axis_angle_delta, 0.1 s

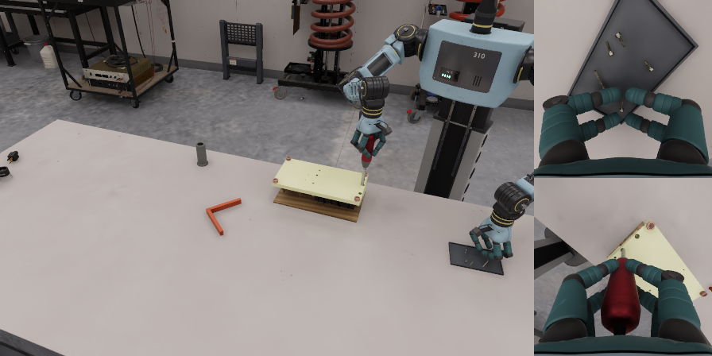R 516 -121 234, -3 4 -100, 91 -42 -4, 7, tips 19 -12 128, 19 10 128, -19 10 128, -19 -12 128. L 478 302 14, 2 -1 -100, -52 -85 0, 4, tips 19 10 109, 19 -10 109, -19 -10 109, -19 10 109. Base. Camera 1567 343 929, -62 -52 -59, -65 76 0

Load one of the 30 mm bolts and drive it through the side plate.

right position: 0.1 -0.1 0.2; rotation: 0.47 -0.64 0.60 0.1; gripper: 0.0; thumb: -0.1 0.5 -0.2; index: 0.2 -1.0 -0.5; middle: 0.2 -0.7 -0.3; ring: 0.2 1.1 -0.5
left position: 0.0 0.0 0.0; gripper: 0.4; thumb: 0.0 0.0 0.0; index: 0.0 0.0 0.0; middle: 0.0 0.0 0.0; ring: 0.0 0.1 0.0
base: 0.0 0.0 0.0
